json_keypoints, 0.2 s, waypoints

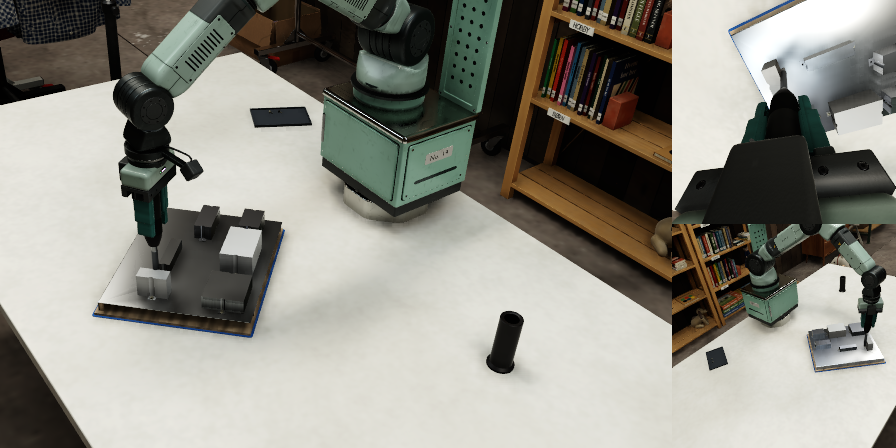R 575 30 928, 0 0 -100, -82 -57 0, 33. Camera 1040 1033 1687, -54 -62 -57, -78 62 7
{"arm": {"points": [575.0, 30.2, 1047.6, 597.2, 45.4, 927.7, 553.5, 15.4, 927.5]}}

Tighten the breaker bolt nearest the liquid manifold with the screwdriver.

{"arm": {"points": [573.9, 31.3, 1046.1, 581.7, 38.2, 926.1, 566.8, 24.9, 926.1]}}
